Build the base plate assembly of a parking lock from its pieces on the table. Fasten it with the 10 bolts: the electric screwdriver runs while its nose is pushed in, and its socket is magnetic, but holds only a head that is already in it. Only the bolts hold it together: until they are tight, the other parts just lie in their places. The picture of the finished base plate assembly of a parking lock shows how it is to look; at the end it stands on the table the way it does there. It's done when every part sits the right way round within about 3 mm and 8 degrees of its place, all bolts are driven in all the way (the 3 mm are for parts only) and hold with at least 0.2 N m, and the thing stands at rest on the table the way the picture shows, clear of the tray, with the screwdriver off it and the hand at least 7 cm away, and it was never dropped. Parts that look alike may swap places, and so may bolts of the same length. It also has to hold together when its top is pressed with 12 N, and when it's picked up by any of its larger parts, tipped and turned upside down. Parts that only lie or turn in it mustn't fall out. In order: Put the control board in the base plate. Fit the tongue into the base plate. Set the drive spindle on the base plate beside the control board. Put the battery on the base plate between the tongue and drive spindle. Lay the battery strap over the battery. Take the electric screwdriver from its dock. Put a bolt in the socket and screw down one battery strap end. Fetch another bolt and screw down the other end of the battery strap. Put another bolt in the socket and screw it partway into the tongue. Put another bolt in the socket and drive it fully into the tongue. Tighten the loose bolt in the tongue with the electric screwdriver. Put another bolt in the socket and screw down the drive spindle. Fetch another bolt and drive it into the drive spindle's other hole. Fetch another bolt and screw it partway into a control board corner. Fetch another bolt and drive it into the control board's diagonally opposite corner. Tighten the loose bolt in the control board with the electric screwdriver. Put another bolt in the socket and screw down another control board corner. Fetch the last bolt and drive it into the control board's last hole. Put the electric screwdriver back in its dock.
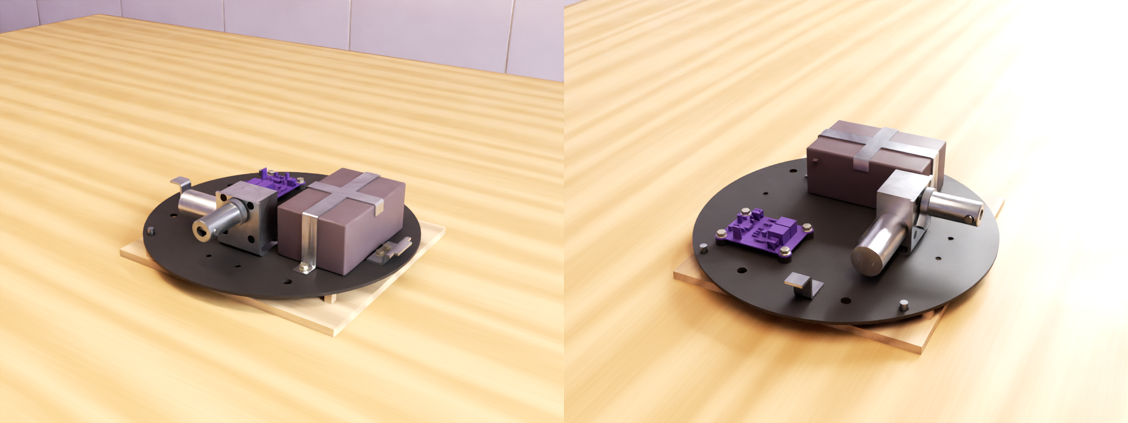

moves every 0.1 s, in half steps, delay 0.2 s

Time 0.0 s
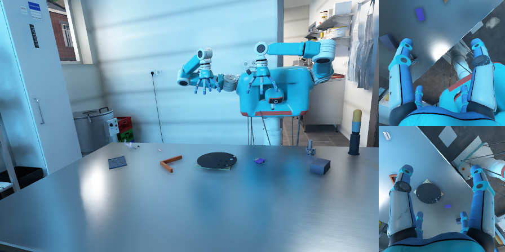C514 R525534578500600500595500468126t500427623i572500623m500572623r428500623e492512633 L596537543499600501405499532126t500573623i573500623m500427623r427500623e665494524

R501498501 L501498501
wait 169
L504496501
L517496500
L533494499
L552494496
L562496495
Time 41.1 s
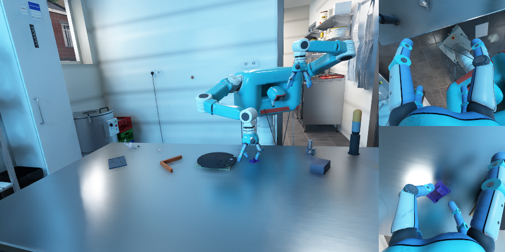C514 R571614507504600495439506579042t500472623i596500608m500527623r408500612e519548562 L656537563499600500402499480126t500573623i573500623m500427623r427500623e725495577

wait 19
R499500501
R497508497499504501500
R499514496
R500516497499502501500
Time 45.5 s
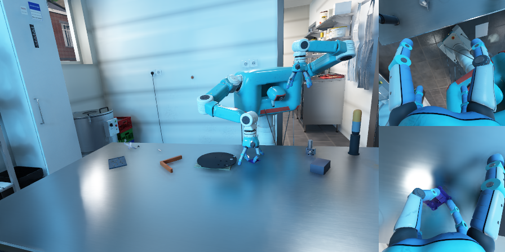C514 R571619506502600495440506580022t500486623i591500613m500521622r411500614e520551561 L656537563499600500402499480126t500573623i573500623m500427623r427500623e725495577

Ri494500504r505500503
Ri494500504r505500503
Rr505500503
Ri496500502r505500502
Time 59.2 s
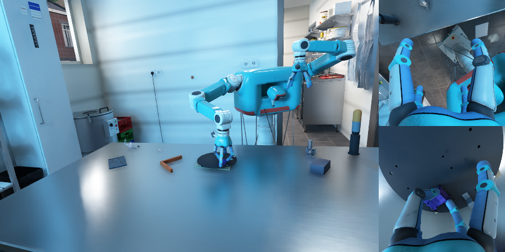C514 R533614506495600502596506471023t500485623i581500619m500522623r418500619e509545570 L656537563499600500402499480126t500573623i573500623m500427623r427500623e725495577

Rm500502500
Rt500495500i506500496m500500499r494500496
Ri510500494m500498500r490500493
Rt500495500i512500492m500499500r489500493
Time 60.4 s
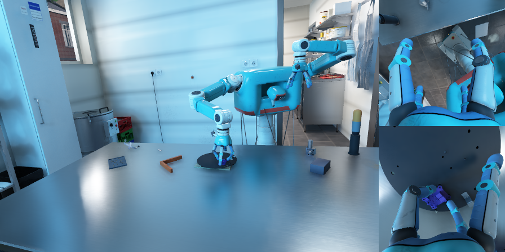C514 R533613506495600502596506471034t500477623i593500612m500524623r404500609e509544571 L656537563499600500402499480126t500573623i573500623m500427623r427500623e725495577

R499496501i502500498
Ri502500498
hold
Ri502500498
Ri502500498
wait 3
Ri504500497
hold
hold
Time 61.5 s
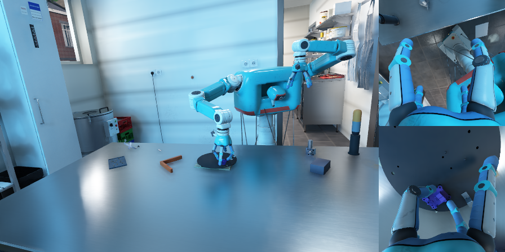C514 R533613506495600502596506471034t500477623i591500613m500524623r404500609e509544571 L656537563499600500402499480126t500573623i573500623m500427623r427500623e725495577

Ri503500497
Ri503500497
Ri503500497
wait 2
R500488500
R500474500
R500458500
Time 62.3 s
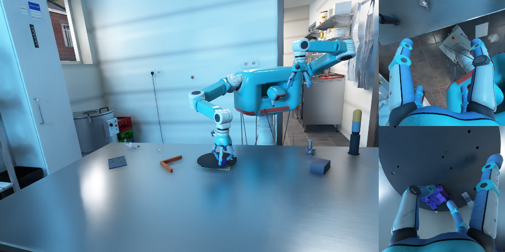C514 R533612506495600502596506471034t500477623i593500611m500524623r404500609e509544571 L656537563499600500402499480126t500573623i573500623m500427623r427500623e725495577

R500446500
R499446501
R500456503
R501468501
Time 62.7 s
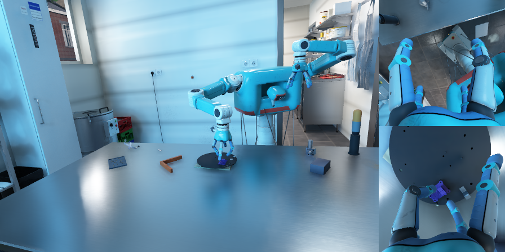C514 R533602506495600502596506471034t500477623i593500611m500524623r404500609e508540571 L656537563499600500402499480126t500573623i573500623m500427623r427500623e725495577

hold
R499494501
R499496501
hold
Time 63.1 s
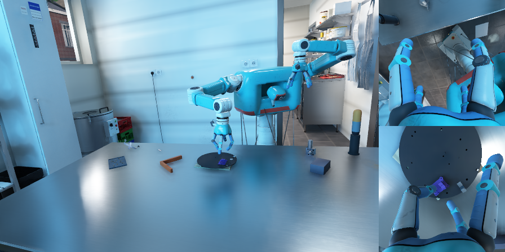C514 R533599506495600502596506471034t500477623i593500611m500524623r404500609e507538571 L656537563499600500402499480126t500573623i573500623m500427623r427500623e725495577

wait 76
R500486503
R500470503
R499448501
R500430503
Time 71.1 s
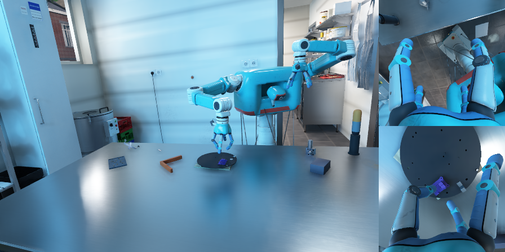C514 R533596506495600502596506471034t500477623i593500611m500524623r404500609e507537571 L656537563499600500402499480126t500573623i573500623m500427623r427500623e725495577

R500422503
R500422500
R500436500
R499454501
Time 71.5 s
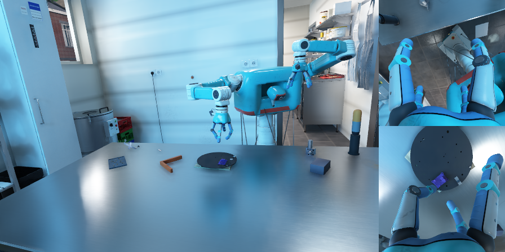C514 R533579506495600502596505471034t500477623i593500611m500524623r404500609e506530571 L656537563499600500402499480126t500573623i573500623m500427623r427500623e725495577

R499474501
hold
hold
R501496501
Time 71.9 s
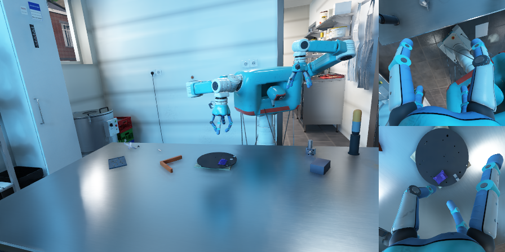C514 R533575506495600502596506471034t500477623i593500611m500524623r404500609e507528571 L656537563499600500402499480126t500573623i573500623m500427623r427500623e725495577

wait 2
B498500501
R503496497 L503496503 B490500505
R510496496500498500500 L506496506500498500500 B479500511
R517494495497496500500 L510496513500496500500 B469500517
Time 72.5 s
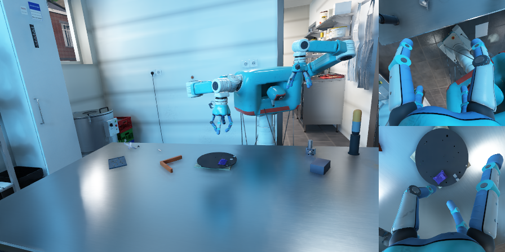C514 R534575507495600502596506472034t500477623i593500611m500524623r404500609e507528572 L656537566499600501402499479126t500573623i573500623m500427623r427500623e725494579

R523494492497496500500 L513496513499496499500 B459500522
R527496488500494500500 L515496507499494499500 B450500528
R526496489500494500500 L515496507 B443500532
R526496492500496500500 L515496510499496501500 B438500536
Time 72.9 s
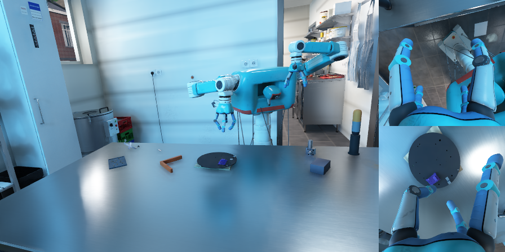C514 R542575518495600501598505481034t500477623i593500611m500524623r404500609e509529579 L658537587500600500405500470126t500573623i573500623m500427623r427500623e726494602

R523496495500496500500 L513498510499496501500 B436501540
R521498493 L513498507500496500500 B436501542
R518498493500498500500 L510498504 B437501546
R516498496500498500500 L507498504500498500500 B441501546
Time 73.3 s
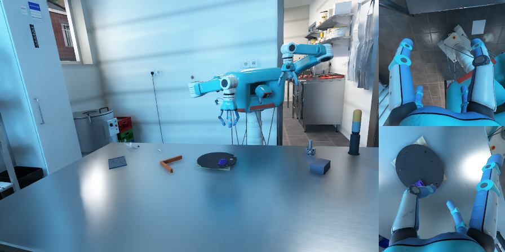C514 R549575537495600501599505491034t500477623i593500611m500524623r404500609e511531593 L657537618499600500408499461126t500573623i573500623m500427623r427500623e725495637

R509498497 L504498504500498500500 B448501546
R503500497 L500498500 B456501545
R496498499 L499498496 B466501541
R486498500 L493498493500502500500 B476502536
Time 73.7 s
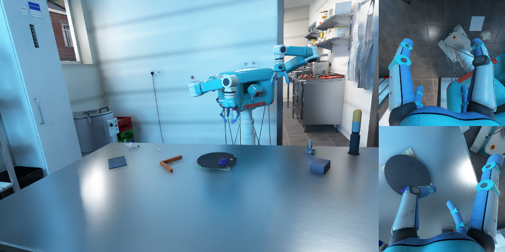C514 R552574552495600500600505498034t500477623i593500611m500524623r404500609e510531606 L654537641499600500411499454126t500573623i573500623m500427623r427500623e721495665

R477498505500502500500 L489498491500504500500 B487502530
R470498510500506500500 L485498490500504500500 B496503519
R459498512500508500500 L483498486500506500500 B499503504
R442500521500510500500 L473498484500510500500 B499504490
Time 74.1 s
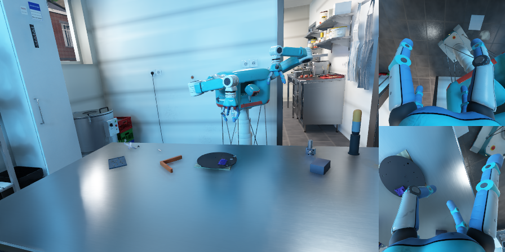C514 R553574554494600500600506501034t500477623i593500611m500524623r404500609e510530608 L654537645499600499412499452126t500573623i573500623m500427623r427500623e718495675

R432494530499512499500 L466494491500512500500 B499504479
R439494529500512500500 L469494491500512500500 B500503470
R450498524500508500500 L475498488500510500500 B500502464
R457500519500508500500 L477500488500508500500 B500501456
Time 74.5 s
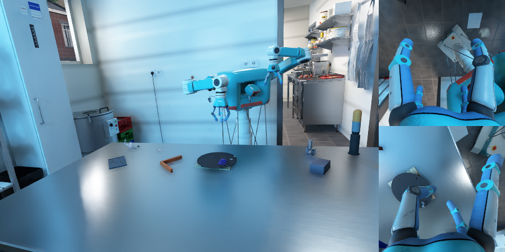C514 R531574564494600501599506486034t500477623i593500611m500524623r404500609e496527621 L643537640499600500406499465126t500573623i573500623m500427623r427500623e711495668

R460496519500508500500 L477496494500506500500 B501500452
R472496517 L482496496500504500500 B501498450
R477498511501502499500 L486498494500504500500 B501497444
R473496515501504499500 L480498497500506500500 B501496438
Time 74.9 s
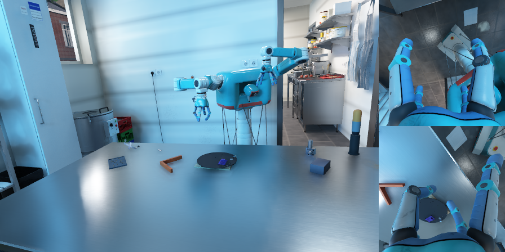C514 R507575580495600501595506470034t500477623i593500611m500524623r404500609e481523645 L631537636499600501402499481126t500573623i573500623m500427623r427500623e700495653

R470496518500506500500 L479496498 B501493436
R476498515 L482496498500504500500 B501491432
R479498513500504500500 L482498498 B502489428
R479496515 L482498501499502501500 B502487426
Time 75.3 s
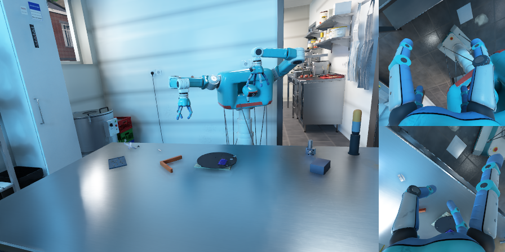C514 R477575611496600503584505447034t500477623i593500611m500524623r404500609e470520677 L610537633500600501400499508126t500573623i573500623m500427623r427500623e683495637

R481496515500502500500 L483498503499502501500 B501485429
R490498504e501490501 L490498501 B499482430
R490496501 L491496503 B499479427
R486496508 L486496506 B498477424
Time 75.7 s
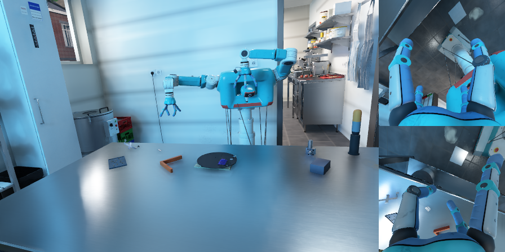C514 R455575648497600504568505427034t500477623i593500611m500524623r404500609e467517713 L590537635499600501405499532126t500573623i573500623m500427623r427500623e662495621

R484498513500502500500 L482498507500502500500 B497474425
R489496508 L487498507 B497471424
R487496513 L489496508 B498468422
R486500508 L487496507 B499465427
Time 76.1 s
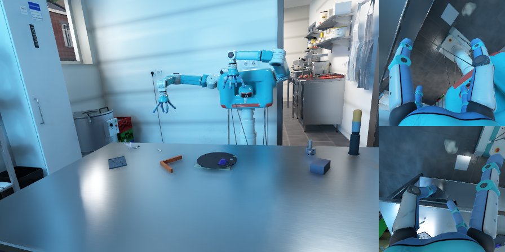C514 R443574691498600505547505412034t500477623i593500611m500524623r404500609e474516748 L570537644499600501417499556126t500573623i573500623m500427623r427500623e636495612

R492498500 L491498503 B499462427
R494496500 L494498506 B500459429
R492496500500498500500 L494498506500498500500 B502457428
R491498511 L491498508 B504455422
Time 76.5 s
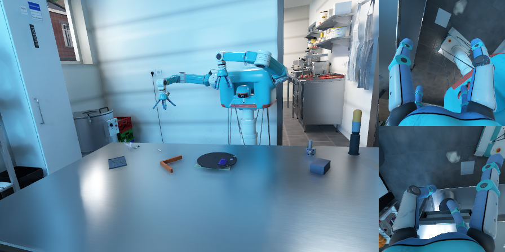C514 R441575722499600505530505405034t500477623i593500611m500524623r404500609e487516776 L558537653499600501428499570126t500573623i573500623m500427623r427500623e614495610

R494496517 L493496513 B507453433
R487498479500496500500 L501496496500496500500 B508450455
R478496446501492501500 L507498479500492500500 B507448460
R479496453501492501500 L507498485500492500500 B506447464
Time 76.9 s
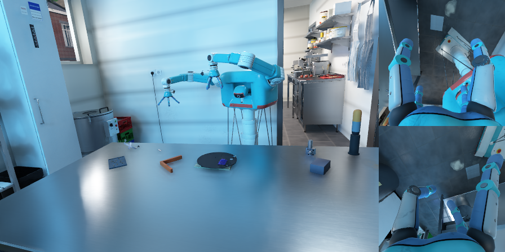C514 R448575764500600505506505400034t500477623i593500611m500524623r404500609e506518802 L544537669500600501448499585126t500573623i573500623m500427623r427500623e589495612

R485498470500494500500 L506496492500494500500 B506445470
R485498473500494500500 L504496493500494500500 B505443478
R483498472500494500500 L504498490500494500500 B504442483
R483496472500494500500 L506498492500494500500 B503441488
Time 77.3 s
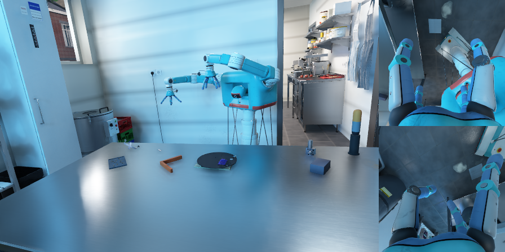C514 R452575778500600505497505400034t500477623i593500611m500524623r404500609e515523810 L539537674500600501456499590126t500573623i573500623m500427623r427500623e575495613

R487496481500494500500 L506496494500494500500 B503440492
R489496480500494500500 L504496493500496500500 B502439496
R490496484 L506496497500496500500 B502438502
R489496480500496500500 L506496494500496500500 B501437505
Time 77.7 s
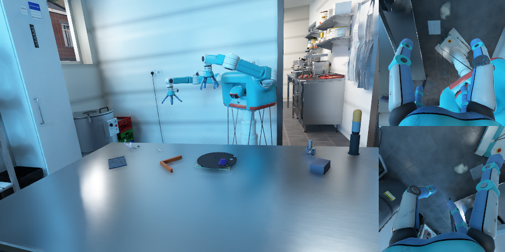C514 R452575781501600505496505400034t500477623i593500611m500524623r404500609e517525811 L537537676500600501457499590126t500573623i573500623m500427623r427500623e569494612

R492496483 L506498492500496500500 B503437509
R495496480500496500500 L507498490500496500500 B509438513
R488500473500494500500 L507498490500494500500 B517438534
R470500437500490500500 L507498470500490500500 B524439554
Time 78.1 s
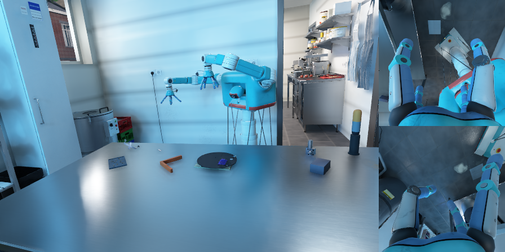C514 R450574779500600505497505400034t500477623i593500611m500524623r404500609e513527808 L537537675500600501456499590126t500573623i573500623m500427623r427500623e566494610

R466498411501486501500 L515498458500486500500 B530440571
R471496408501484501500 L520498458500484500500 B536443582
R484496421500486500500 L520498466500488500500 B541446589
R494498436500490500500 L520498472500490500500 B546450596
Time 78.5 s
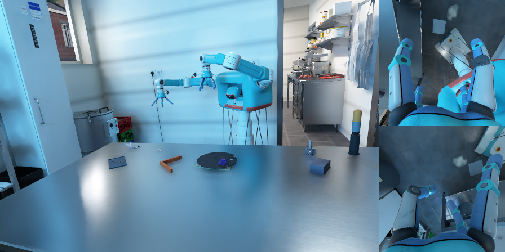C514 R426575738499600505517505402034t500477623i593500611m500524623r404500609e484530778 L532537654500600501438499578126t500573623i573500623m500427623r427500623e569494593

R501498446500494500500 L521496476500492500500 B550454601
R506496455500494500500 L520496480500494500500 B552457605
R512496463 L519498482 B553462606
R514496478 L517498486500498500500 B554466604
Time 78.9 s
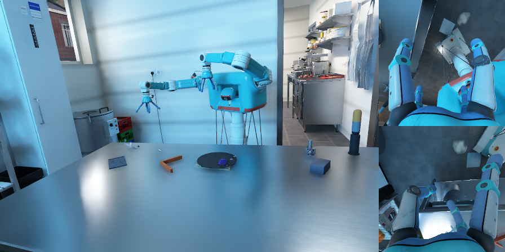C514 R405575669498600505547505412034t500477623i593500611m500524623r404500609e452531730 L532537622499600501417499556126t500573623i573500623m500427623r427500623e581494574

R514496489 L516496490 B554470602
R513498496 L514496492 B553473599
R513496507500502500500 L511496497500502500500 B550476592
R510496516500504500500 L506496497500504500500 B546479586
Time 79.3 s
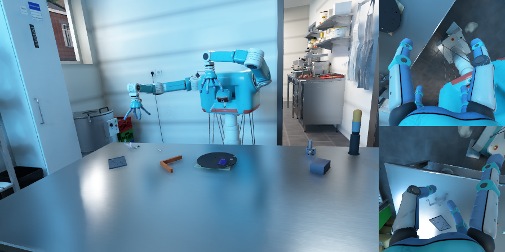C514 R402575613497600504565505424034t500477623i593500611m500524623r404500609e431531683 L536537595499600501407499536126t500573623i573500623m500427623r427500623e595494559

R507496524499506501500 L503496500500506500500 B541482578
R504496530500506500500 L501496501500506500500 B535484569
R498494538500506500500 L499496504499508499500 B528486560
R495494544500508500500 L494496506499508499500 B520487550
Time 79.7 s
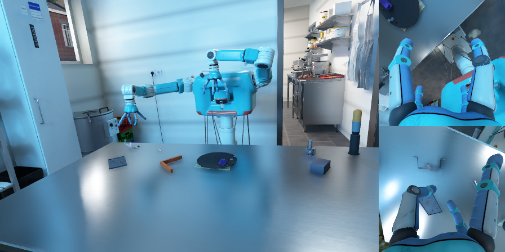C514 R403575585496600504572506431034t500477623i593500611m500524623r404500609e420531653 L539537580499600501404499527126t500573623i573500623m500427623r427500623e604495551

R491496548500510500500 L489496508500508500500 B512489538
R487496555500510500500 L484496510500510500500
R480496562499510499500 L479498510499512501500
R478496563499512499500 L474498511499512501500
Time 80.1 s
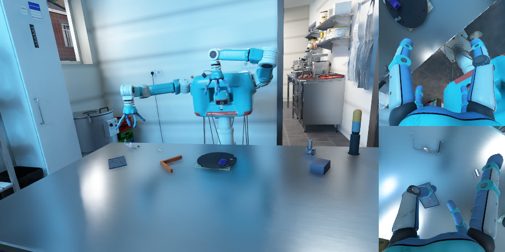C514 R405575578496600504573506432034t500477623i593500611m500524623r404500609e415530647 L540537574500600501403499525126t500573623i573500623m500427623r427500623e607495551

R484498547500508500500 L480496508500508500500
R493498527500504500500 L491498503500504500500
R497498514500504500500 L496498501500504500500
R497496508
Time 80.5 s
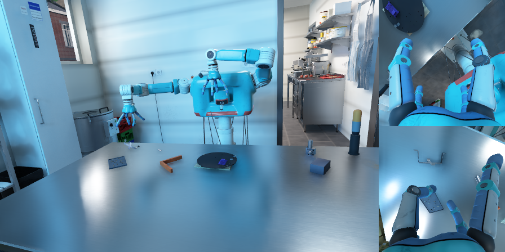C514 R401575586496600504569505428034t500477623i593500611m500524623r404500609e413528656 L536537575499600501405499531126t500573623i573500623m500427623r427500623e603495552

R499496507 L499496504
hold
B500500500
R500502500 L501502501
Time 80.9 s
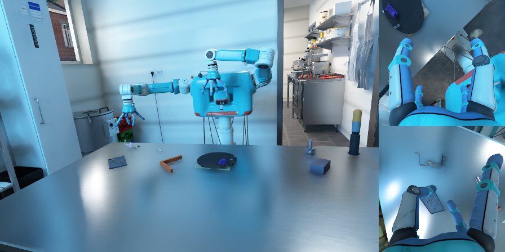C514 R401575587497600504568505427034t500477623i593500611m500524623r404500609e412527657 L536537576499600501405499532126t500573623i573500623m500427623r427500623e603495552

R500514500e499520499 L501514501e499526496
R501532501e499538499 L500530500e496548493
R501544501e497550500 L500544500e494562491
R499548501e497554500 L500550500e494564491
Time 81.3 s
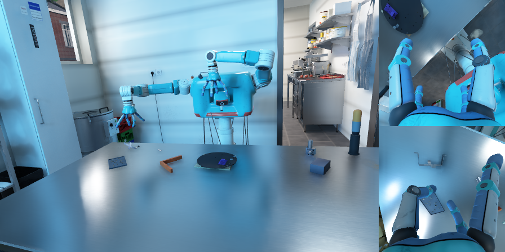C514 R401581587497600504568505427034t500477623i593500611m500524623r404500609e412532657 L536542575499600501405499532126t500573623i573500623m500427623r427500623e602501551

R500550503e497556500 L501552501e494566491
R501546501e497552500 L500546503e494560494
R500532500 L500534503e496546496
R500516503 L501516504
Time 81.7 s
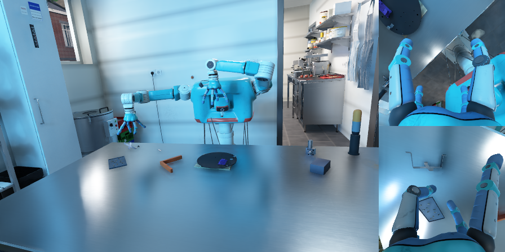C514 R401592587497600504568506427034t500477623i593500611m500524623r404500609e412544657 L536554575499600501405499532126t500573623i573500623m500427623r427500623e601515549

R501500501
hold
hold
hold
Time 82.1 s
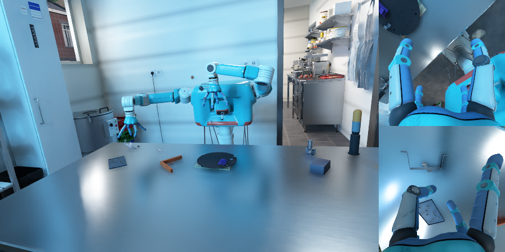C514 R401593587496600504568505427034t500477623i593500611m500524623r404500609e412546657 L536555576499600500405499532126t500573623i573500623m500427623r427500623e601517549

hold
L501496501
L501496501
hold
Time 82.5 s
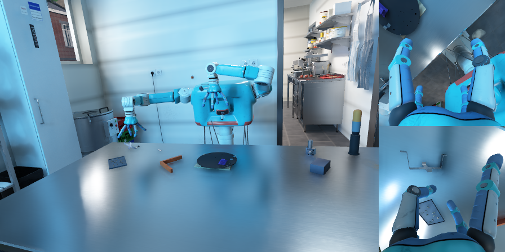C514 R401593587496600504568505427034t500477623i593500611m500524623r404500609e412546657 L536555576499600501405499532126t500573623i573500623m500427623r427500623e601517549

hold
hold
hold
hold
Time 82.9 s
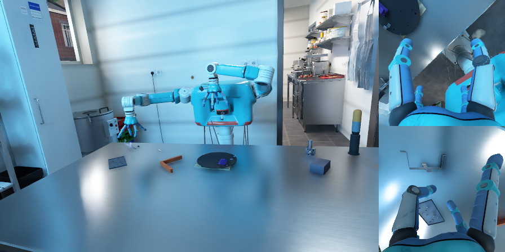C514 R401593587497600504568505427034t500477623i593500611m500524623r404500609e412546657 L536555576499600501405499532126t500573623i573500623m500427623r427500623e601517549

hold
hold
hold
hold
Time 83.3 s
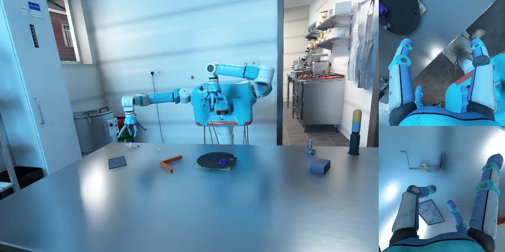C514 R401593587497600504568505427034t500477623i593500611m500524623r404500609e412546657 L536555576499600501405499532126t500573623i573500623m500427623r427500623e601517549

hold
hold
hold
hold
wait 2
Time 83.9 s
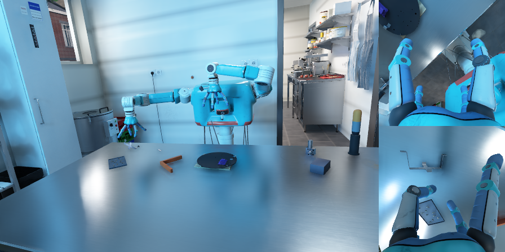C514 R401593587497600504568505427034t500477623i593500611m500524623r404500609e412546657 L536555576499600501405499532126t500573623i573500623m500427623r427500623e601517549

hold
hold
hold
hold
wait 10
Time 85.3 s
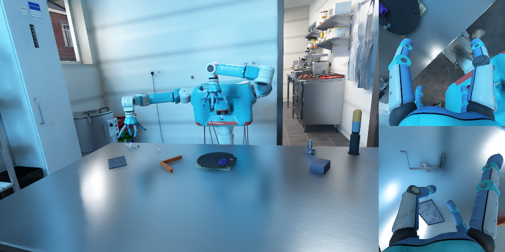C514 R401593587497600504568505427034t500477623i593500611m500524623r404500609e412546657 L536555576499600501405499532126t500573623i573500623m500427623r427500623e601517549

hold
hold
hold
hold
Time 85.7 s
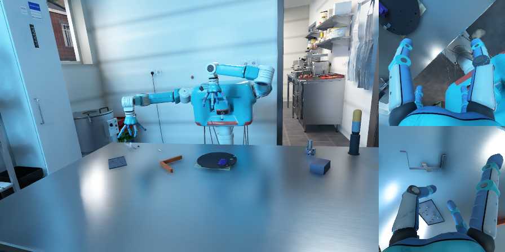C514 R401593587497600504568505427034t500477623i593500611m500524623r404500609e412546657 L536555576499600501405499532126t500573623i573500623m500427623r427500623e601517549

hold
hold
hold
hold
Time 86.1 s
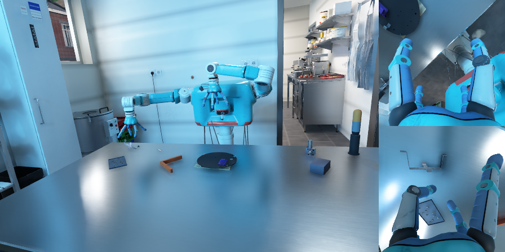C514 R401593587497600504568505427034t500477623i593500611m500524623r404500609e412546657 L536555576499600501405499532126t500573623i573500623m500427623r427500623e601517549

hold
hold
hold
Rt500499500m500501500
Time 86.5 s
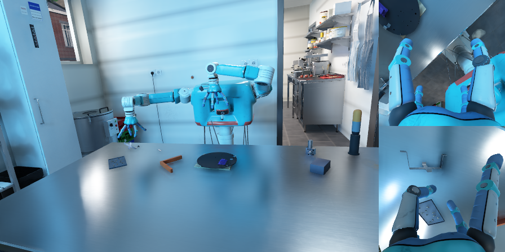C514 R401593587497600504568505427034t500477623i593500611m500524623r404500609e412546657 L536555576499600501405499532126t500573623i573500623m500427623r427500623e601517549

R506496500500488500500
R513496499500472500500t500497500m500502500
R520496497500458497500
R524496496501446496500m500502500
